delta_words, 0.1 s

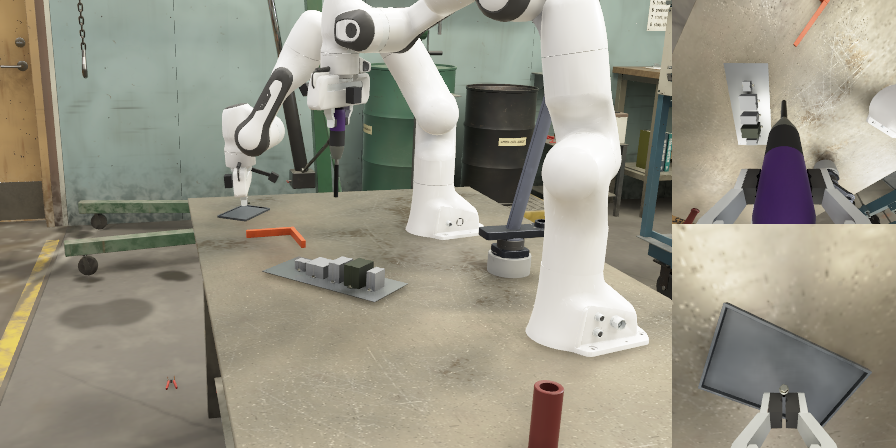R -265 544 2151, 7 100 1, 4 1 -100, 3. L 9 243 1729, -1 100 0, 58 0 82, 37. Camera 1346, 0 27 96, 100 -1 0

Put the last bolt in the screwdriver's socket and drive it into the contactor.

R right 25 up 12 near 43 cw 7 tipright 9 open 3 L up 1 tipaway 0 close 37
